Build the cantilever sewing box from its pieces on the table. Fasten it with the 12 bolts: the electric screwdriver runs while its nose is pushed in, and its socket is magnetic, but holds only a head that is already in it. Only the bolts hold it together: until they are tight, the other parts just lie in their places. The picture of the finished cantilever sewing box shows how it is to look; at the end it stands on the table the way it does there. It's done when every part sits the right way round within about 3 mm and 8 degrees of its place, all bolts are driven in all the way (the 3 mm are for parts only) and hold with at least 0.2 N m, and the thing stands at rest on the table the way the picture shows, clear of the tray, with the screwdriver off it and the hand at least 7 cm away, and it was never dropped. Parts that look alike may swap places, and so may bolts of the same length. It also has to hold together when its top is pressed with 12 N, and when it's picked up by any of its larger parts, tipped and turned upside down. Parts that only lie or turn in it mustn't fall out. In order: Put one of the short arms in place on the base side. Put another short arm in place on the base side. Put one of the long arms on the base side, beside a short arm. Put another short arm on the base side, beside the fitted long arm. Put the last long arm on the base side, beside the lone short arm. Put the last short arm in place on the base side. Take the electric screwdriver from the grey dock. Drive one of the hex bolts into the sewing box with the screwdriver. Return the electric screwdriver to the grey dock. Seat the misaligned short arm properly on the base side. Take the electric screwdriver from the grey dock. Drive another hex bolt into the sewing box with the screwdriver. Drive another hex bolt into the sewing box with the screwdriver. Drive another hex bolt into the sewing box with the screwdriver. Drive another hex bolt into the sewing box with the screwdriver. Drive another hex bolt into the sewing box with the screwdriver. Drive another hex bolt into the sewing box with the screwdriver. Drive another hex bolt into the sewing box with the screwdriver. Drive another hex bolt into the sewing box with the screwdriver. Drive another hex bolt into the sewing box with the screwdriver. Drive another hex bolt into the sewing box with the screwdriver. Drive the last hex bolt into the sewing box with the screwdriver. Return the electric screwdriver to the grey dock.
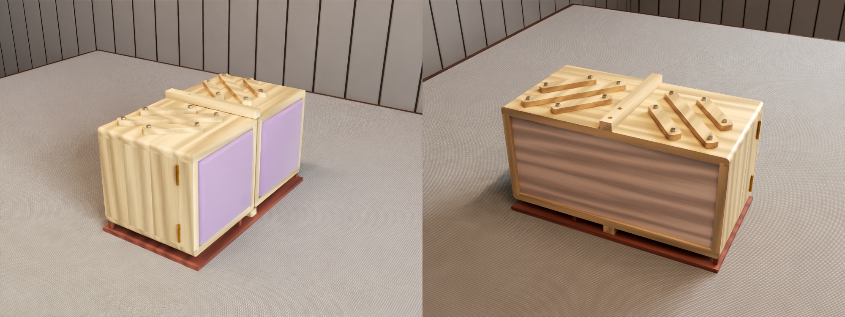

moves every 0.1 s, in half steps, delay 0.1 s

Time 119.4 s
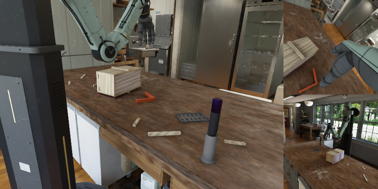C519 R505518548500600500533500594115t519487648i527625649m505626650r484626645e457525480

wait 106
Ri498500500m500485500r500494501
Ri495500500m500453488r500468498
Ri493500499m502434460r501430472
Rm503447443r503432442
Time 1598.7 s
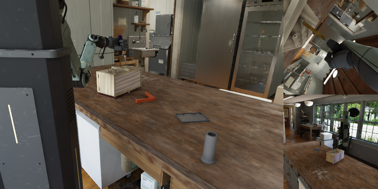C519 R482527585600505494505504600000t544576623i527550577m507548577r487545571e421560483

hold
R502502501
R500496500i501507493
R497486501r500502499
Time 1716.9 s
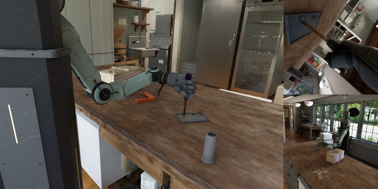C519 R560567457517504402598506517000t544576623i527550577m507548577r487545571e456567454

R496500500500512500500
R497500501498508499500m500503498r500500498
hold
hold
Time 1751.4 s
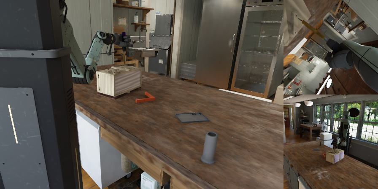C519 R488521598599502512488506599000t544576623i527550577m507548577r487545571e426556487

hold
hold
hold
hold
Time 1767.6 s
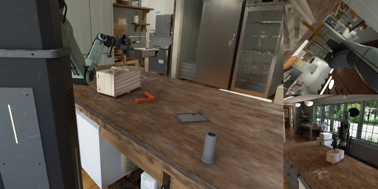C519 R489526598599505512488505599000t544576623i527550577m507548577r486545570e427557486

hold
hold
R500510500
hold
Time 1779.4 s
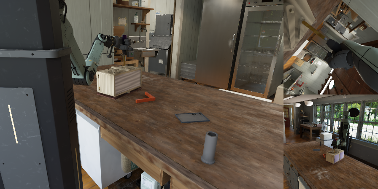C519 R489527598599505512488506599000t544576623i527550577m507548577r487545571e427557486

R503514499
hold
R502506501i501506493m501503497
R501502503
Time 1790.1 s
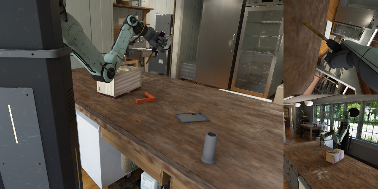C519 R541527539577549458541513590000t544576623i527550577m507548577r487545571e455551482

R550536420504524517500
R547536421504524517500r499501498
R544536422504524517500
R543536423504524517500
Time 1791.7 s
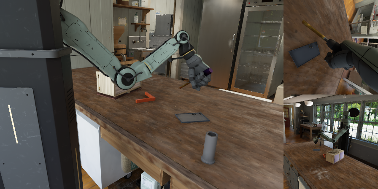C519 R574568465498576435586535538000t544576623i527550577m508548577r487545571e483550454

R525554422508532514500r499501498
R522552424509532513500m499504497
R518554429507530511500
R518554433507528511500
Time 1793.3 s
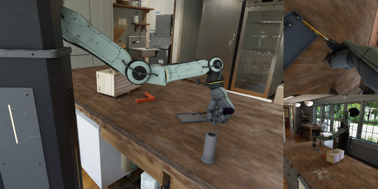C519 R581597435457577453587550502000t544576623i527550577m507548577r487545571e497540439

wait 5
Rm499504497
hold
hold
hold
hold
Ri501506493
hold
hold
Rm500503497
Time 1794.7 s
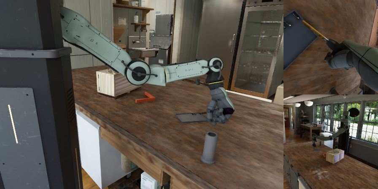C519 R581597435457577453587549502000t544576623i527550577m507548577r487545571e497540439

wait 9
Rm501504497
hold
hold
Ri500507494
hold
hold
Rm499503497
hold
hold
hold
hold
hold
Ri501507493
hold
R496496500502502501500
R482492498501506506500
R468488499501512513500
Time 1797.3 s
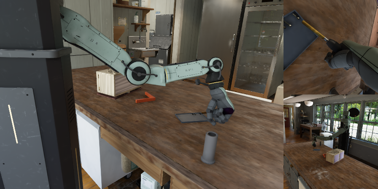C519 R581597435457577454587550502000t544576623i527550577m507548577r487545571e497540439

R454484497501516517500
R447478498502518520500
R444478498501520522500i501507494
R449480499501520522500
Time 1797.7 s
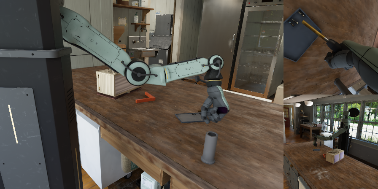C519 R571594435443572459580560493000t544576623i527550577m507548577r487545571e497541439

R464496501500514514500m501504497
R480514502501508510500
R491520499
R498516499
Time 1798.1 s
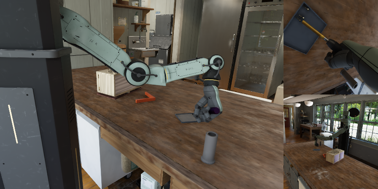C519 R562593435431564466571569485000t544576623i527550577m507548577r487545571e497540438

R498508499
hold
R500498500m499503497
hold
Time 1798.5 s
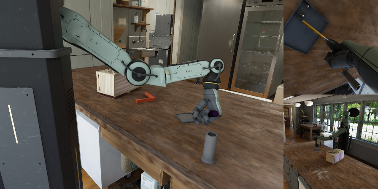C519 R562596435430563466570569485000t544576623i527550577m508548577r487545571e497540438

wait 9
Rr500501499
hold
hold
Ri501506493m501504498
hold
hold
hold
Rr500501498
hold
Rm499503497
hold
hold
hold
hold
hold
hold
Ri500507494
hold
hold
hold
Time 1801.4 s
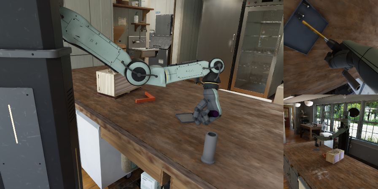C519 R562596435430563466571569485000t544576623i527550577m507548577r487545571e497540438

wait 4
R499502502
R500506504499502497500i501507493
R499510506m501503497
R499512506
R500512504
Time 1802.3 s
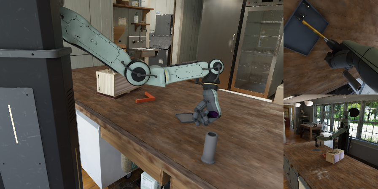C519 R562597436431564467571569484000t544576623i527550577m507548577r487545571e497541438

R501506503
R500502500
R500500500
Rm499503498
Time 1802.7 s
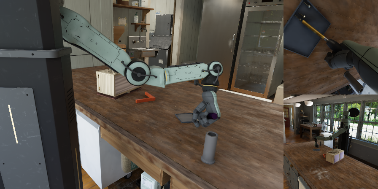C519 R562599436431564467571569484000t544576623i527550577m508548577r487545571e497541439

Ri501507494
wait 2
R500498500498502499500r499502499
hold
R500498500500500500500
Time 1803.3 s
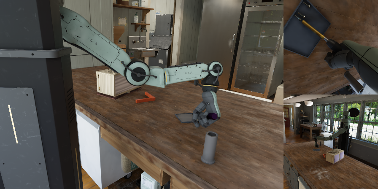C519 R562599436430564467571569483000t544576623i527550577m507548577r487545571e497540439

hold
Rr500501498
hold
hold
Rm501503497
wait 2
Rr501501498
hold
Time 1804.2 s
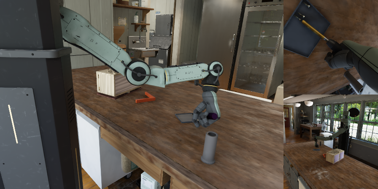C519 R562599436430564467571569484000t544576623i527550577m508548577r487545571e497540439

hold
Rm499503497
hold
hold
Rr499501498
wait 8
Rm501503497
hold
Rr501501498
hold
hold
hold
Rm499504498
hold
Rr499501499
hold
hold
Rm500503497
hold
hold
hold
hold
R499498502
R498498503
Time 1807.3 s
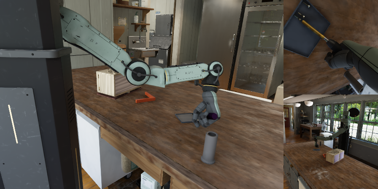C519 R562599436430564467571569483000t544576623i527550577m507548577r486545571e497540439

R499496506
R499496506i500507493
R499496506
R500498504r501501498
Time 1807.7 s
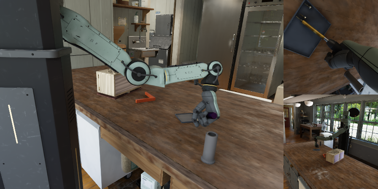C519 R561599437430563467571569483000t544576623i527550577m507548577r486545571e497540439

R500500504
R498502503
R499504502
R499504502m501503497
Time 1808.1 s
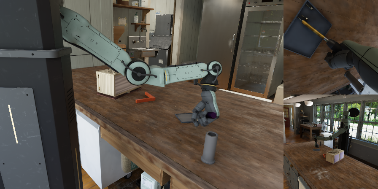C519 R561599438430563467571569483000t544576623i527550577m507548577r487545571e497540440

R500502500
R500498496i501507494r499501498
R503496492498498496500
R504496493498496492500
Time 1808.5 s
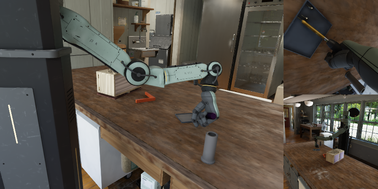C519 R561600438430564467571569484000t544576623i527550577m508548577r487545571e497541439

R504496498497494489500
R502498501499494487500m499504497
R502500504499496490500
R500500504499498494500
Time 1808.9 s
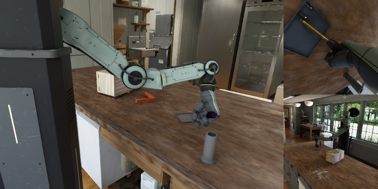C519 R562599437437568464576563486000t544576623i527550577m507548577r486545571e493545439

R501500503
R501502503
R501504503
R500504504
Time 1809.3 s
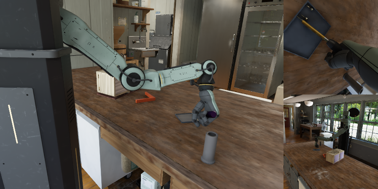C519 R562600438438570463578561486000t544576623i527550577m507548577r486545571e492546439

Ri501507494r501502498
R497500505
R499496502
R500494500
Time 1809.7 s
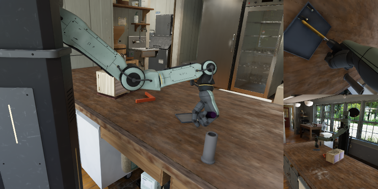C519 R562600438438570464578561486000t544576623i527550577m507548577r487545571e492546439

R502492497
R501492494m501503497
R500490493r499501498
R499490490
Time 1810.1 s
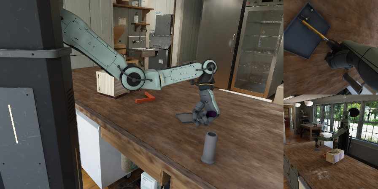C519 R563599438438570463578561486000t544576623i527550577m507548577r487545571e492546439

R501490491
R501492491
R501492494
Rm499504497
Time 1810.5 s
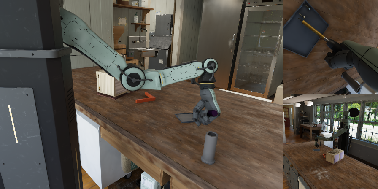C519 R563597436438569463578561486000t544576623i527550577m508548577r486545570e492546438

hold
Rr500501499
hold
hold
hold
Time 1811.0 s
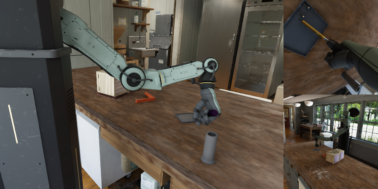C519 R563597435438569463578562486000t544576623i527550577m507548577r487545571e492546438

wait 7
Rm501503497
Ri501506493
hold
hold
hold
hold
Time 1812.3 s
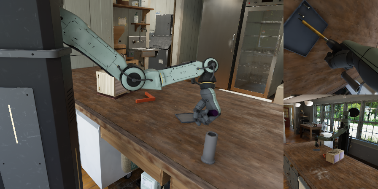C519 R563597435438569463578562486000t544576623i527550577m507548577r487545571e492546438

Rm499504498
hold
hold
hold
Rr500502498
Ri501507494m500503497
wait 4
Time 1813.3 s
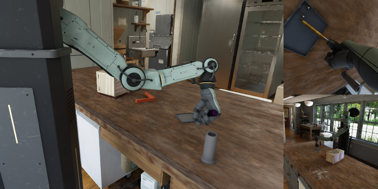C519 R563597435438569463578562486000t544576623i527550577m507548577r487545571e492546438

hold
hold
hold
Ri500507494
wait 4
Rr500501498
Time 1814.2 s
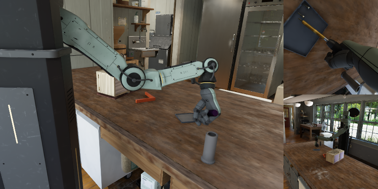C519 R563597435438569463578562486000t544576623i527550577m507548577r487545571e492546438

hold
hold
hold
hold
Rr500501499
hold
Ri501507493
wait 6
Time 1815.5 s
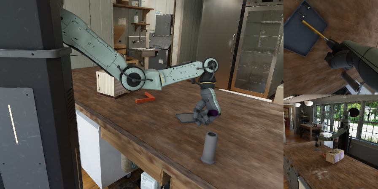C519 R563597435438569463578562486000t544576623i527550577m507548577r487545571e492546438

Rm501503497
hold
R501496503501498498500
R500486507502494497500
R500472519501488494500r499501498
R502456534499480490500m499503498
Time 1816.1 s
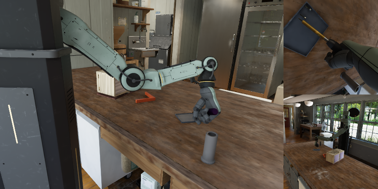C519 R563595436440570461579561489000t544576623i527550577m508548577r487545571e492546439

R503446544499472487500
R502444553500470486500
R500444557500470486500
R501444559499468487500i501507494
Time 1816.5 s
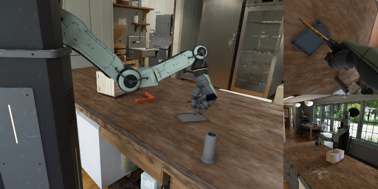C519 R565584447457575450585552506000t544576623i527550577m507548577r486545571e488549444

R501444562499468487500
R500444564498468485500r501502498
R499446566498468485500
R497448569500470486500
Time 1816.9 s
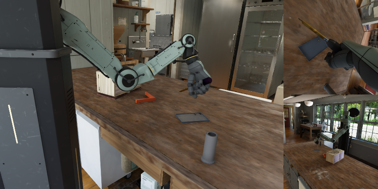C519 R566572460480577440586543527000t544576623i527550577m507548577r487545571e484550450

R498446572500470486500
R497448573498470485500m500503497r500501499
R494448574498470485500
R490450576498470485500
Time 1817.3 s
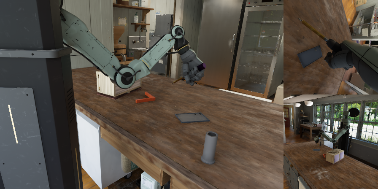C519 R566560476504577436582534546000t544576623i527550577m507548577r487545571e481550458

R488452580498470485500
R485454580498470485500
R480454582496470483500r499501498
R477454582497470482500
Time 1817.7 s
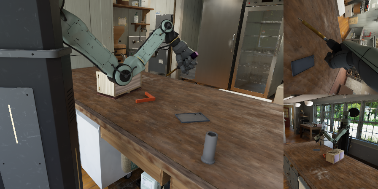C519 R565550494528573438573526564000t544576623i527550577m507548577r487545571e477549466

R475454586499470483500
R474454587499470483500
R474456587497470482500
R473458585497472482500
